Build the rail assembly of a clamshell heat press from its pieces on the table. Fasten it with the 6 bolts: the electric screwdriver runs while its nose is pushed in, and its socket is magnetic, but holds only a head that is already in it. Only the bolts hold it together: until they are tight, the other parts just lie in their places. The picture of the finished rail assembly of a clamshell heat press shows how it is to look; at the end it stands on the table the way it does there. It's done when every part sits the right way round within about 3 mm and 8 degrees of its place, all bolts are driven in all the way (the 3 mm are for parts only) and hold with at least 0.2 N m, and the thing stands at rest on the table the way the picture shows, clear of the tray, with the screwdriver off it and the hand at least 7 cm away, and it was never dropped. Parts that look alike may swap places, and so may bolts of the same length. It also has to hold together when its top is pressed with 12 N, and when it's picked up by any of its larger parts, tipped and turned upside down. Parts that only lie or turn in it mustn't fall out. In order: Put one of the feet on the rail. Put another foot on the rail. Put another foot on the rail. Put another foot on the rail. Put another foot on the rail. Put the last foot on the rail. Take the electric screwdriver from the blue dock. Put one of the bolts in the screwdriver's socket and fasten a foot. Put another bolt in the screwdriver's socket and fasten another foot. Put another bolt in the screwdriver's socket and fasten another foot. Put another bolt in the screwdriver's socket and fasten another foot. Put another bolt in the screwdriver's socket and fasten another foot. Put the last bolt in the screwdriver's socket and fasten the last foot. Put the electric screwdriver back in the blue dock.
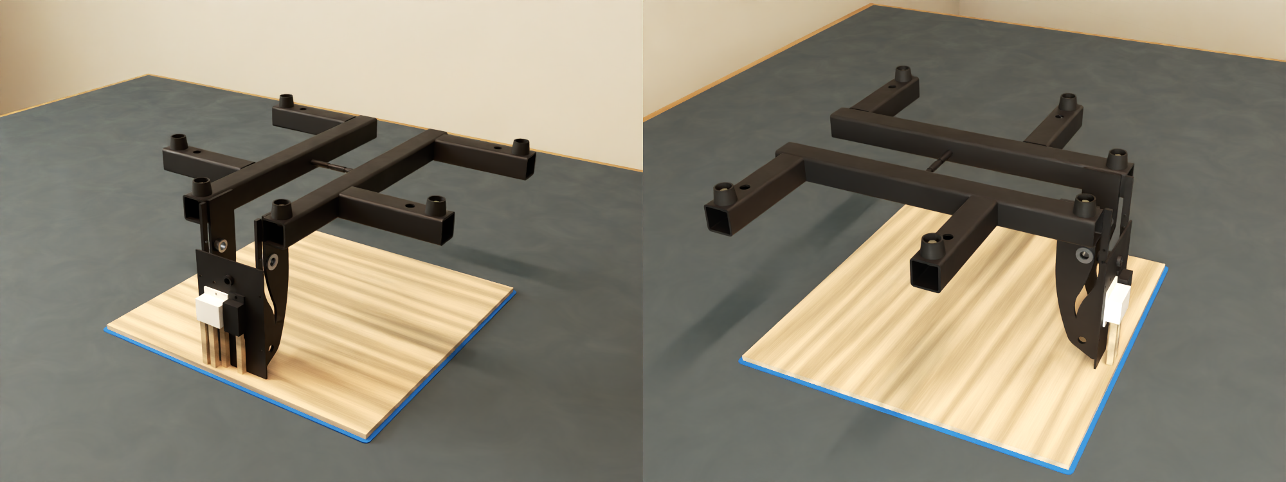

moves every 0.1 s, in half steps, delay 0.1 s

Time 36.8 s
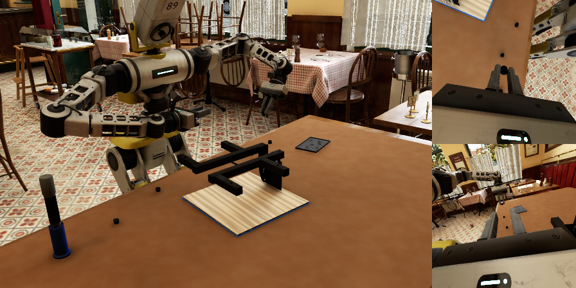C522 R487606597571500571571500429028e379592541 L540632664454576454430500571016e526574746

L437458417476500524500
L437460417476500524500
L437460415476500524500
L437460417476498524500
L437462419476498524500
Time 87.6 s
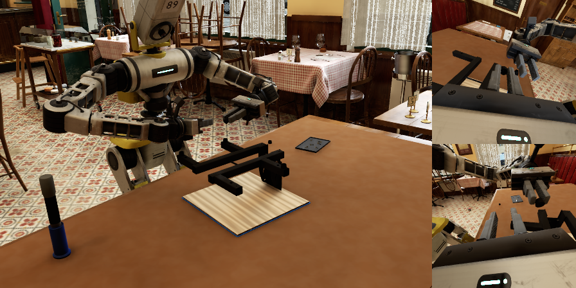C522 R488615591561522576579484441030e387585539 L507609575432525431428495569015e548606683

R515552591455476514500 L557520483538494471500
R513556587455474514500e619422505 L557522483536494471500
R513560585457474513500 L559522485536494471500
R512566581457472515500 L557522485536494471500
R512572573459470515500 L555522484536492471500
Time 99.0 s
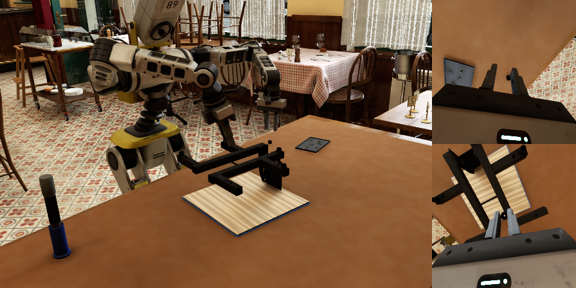C522 R506616529530595507530497405015e422551547 L551655670498600497414500550030e534580739

R515528405501532492500 L505550564504500498500
R511534417504528494500 L506548552
R509538437504524494500 L503546538502500500500
R509542459502520494500 L502544522504500500500
R506540475500516496500 L501538510
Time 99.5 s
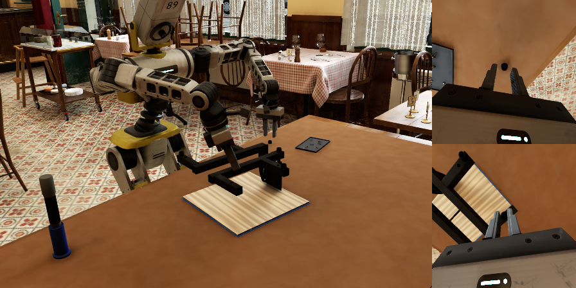C522 R509625510536593502506499400015e428564546 L552667683499600500414499550030e530579743

R503534488500508498500 L500528502
R500524498 L500518500
L500510500
R500502500
hold
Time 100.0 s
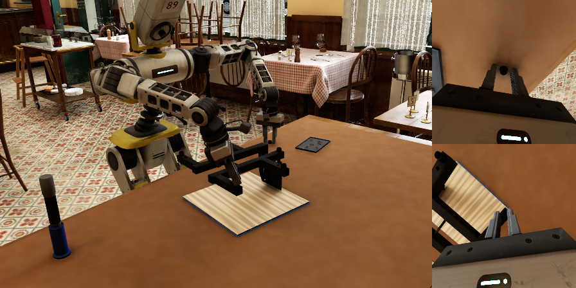C522 R509631507537593500501500400015e428567545 L552673684500600501414499550030e531580741

hold
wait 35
R500502500
R500504500
R500504500
R500504500
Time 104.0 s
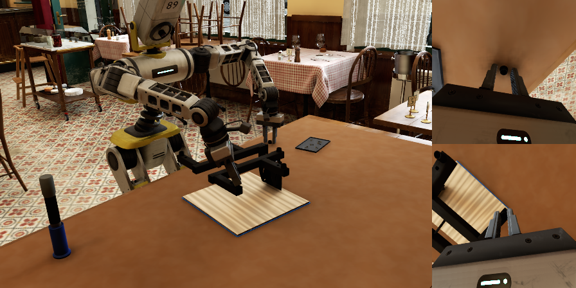C522 R509632507537593500501500400015e428568545 L552673683500600501414499550030e531580741

R500504500
hold
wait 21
R500502500500500500515 L500500500500500500470
hold
hold
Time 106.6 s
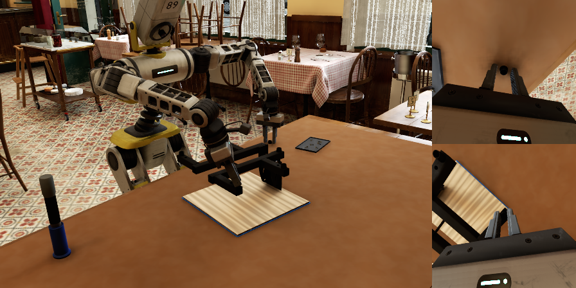C522 R509632508537593500501500400030e428568545 L552673683500600501414500550016e531580741

hold
R500492500 L500494500
R500472500 L500482498
R492450497498504496500 L499468492
R467436493495510490500 L496454478
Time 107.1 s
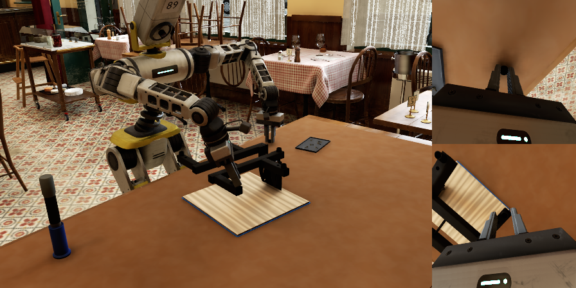C522 R509628507538593499500499400030e426564545 L552670683500600501414499550016e530580742

R441434487493512487500 L493446462
R419442484491514485500e378462482 L488446447
R408452483491516483540 L487450437
R404458483492516481540e365500497 L487454433
R400464484493514483533 L486456431
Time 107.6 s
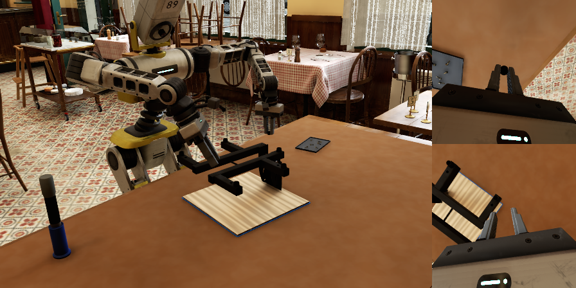C522 R489612503550586486486492401060e393556541 L549656670500600501414499550016e536581736

R398470484493514483500e373530514 L486458429e540502447
R398474484493514483500 L486460427
R396480482493514483500 L486462427
R396482482492514481500 L486466427
R396484480492512481500 L486466427
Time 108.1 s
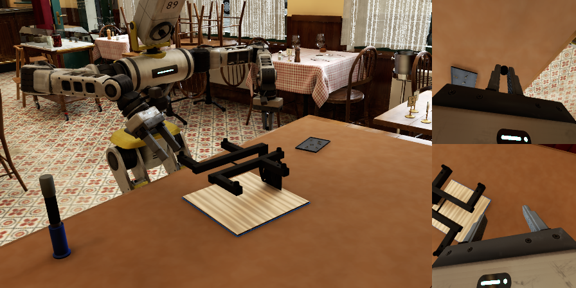C522 R461604499561574472471488405078e360568549 L545645650500600501414499550016e547581719

R396486478494512480500 L486466427
R394492480494514480500 L486466425
R394494482492512481500 L486468425
R394500482494512480500 L486468423
R396506482494512478500e459572565 L486472421e509482417
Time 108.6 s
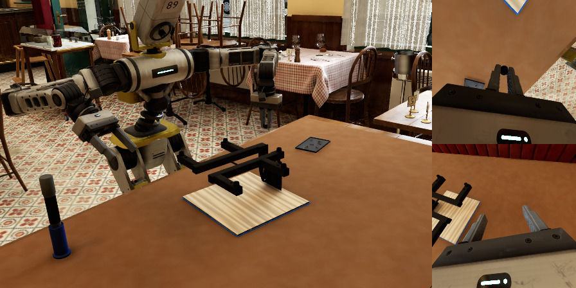C522 R432601494570558459457489410078e340587566 L541635629500600501414499550016e553579698

R398510482494512478500 L484474421
R398516482494512478500 L484476421
R400526482494510478500e488562557 L486478423
R404538483494510478500 L486478423
R417556485494510478500 L486482421
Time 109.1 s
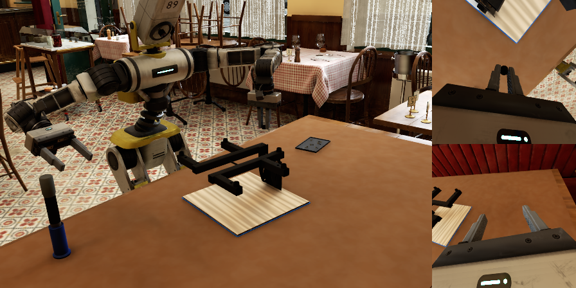C522 R403606489576540449446494416078e335605583 L537628607500600501414499550016e552575675

R433572487494510480500e515568537 L486486425
R461586489495508482500 L486492431
R484594495497504488500 L489498437
R496590498498502494500e529548512 L492506446
R500582500 L493516458
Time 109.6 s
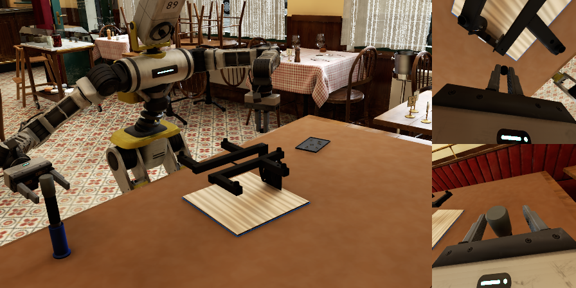C522 R391628486577526442440500420078e341622590 L534626588500600501414499550016e546574657

R502570500e514520503 L494524472
R500556500 L495526486
R498540500 L498522494
R498528502 L500516498
R500516502
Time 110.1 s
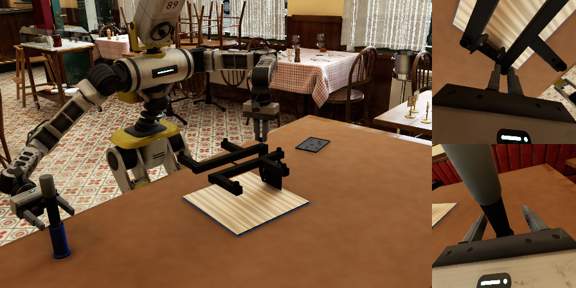C522 R391644486577525442440500420078e345627590 L532632583500600501414500550016e544577653

hold
hold
hold
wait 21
L500504500
L502506500
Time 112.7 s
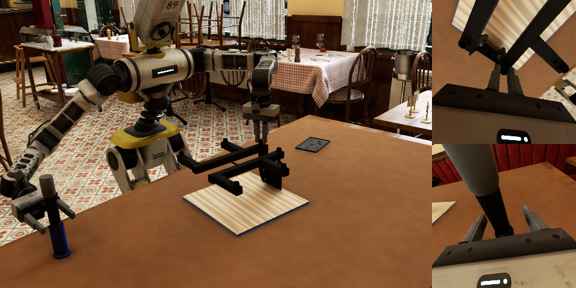C522 R391645486577526442440500420078e345627590 L532632583500600501414500550016e544577654

L502506500
L500504500
hold
hold
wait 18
L500502500500500500515
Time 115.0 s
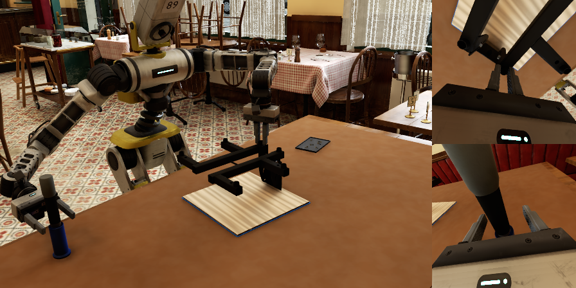C522 R391645486577526442440500420078e345627590 L532633583500600501414500550016e544578654

L500502500500500500514
hold
hold
L500490500
L500470500500498500500
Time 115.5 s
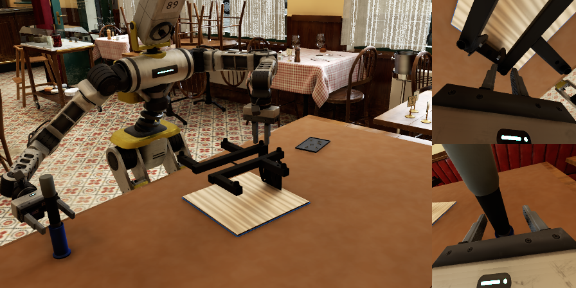C522 R391645486577526442440500420078e345627590 L532633583500600501414500550030e544577654

L507458511500486500500
L523460532500464500500
L536472551500446500500
L541492561500440500500
L543508565500440500480
